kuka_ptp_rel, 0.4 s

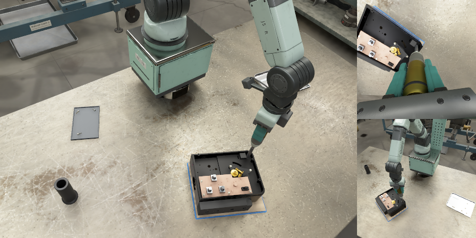R joints 6 34 9 105 -1 41 -16, 474 -11 223, 0 7 -100, -31 95 7, 34. Camera 662 -489 829, -46 40 -80, 57 82 8

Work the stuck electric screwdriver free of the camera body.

GRIP(0.2)
